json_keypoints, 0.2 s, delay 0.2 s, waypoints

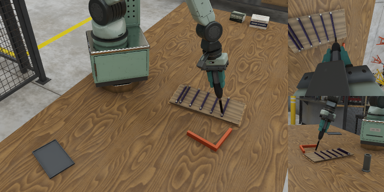R 329 342 170, 22 23 -95, 62 71 32, 30. Camera 1068 -148 809, -74 19 -65, 24 97 1
{"arm": {"points": [303.3, 314.3, 283.3, 313.6, 324.6, 161.6, 344.9, 360.3, 177.6]}}

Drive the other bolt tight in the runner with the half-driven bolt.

{"arm": {"points": [282.7, 390.7, 298.5, 286.5, 395.5, 178.3, 299.6, 410.4, 180.9]}}
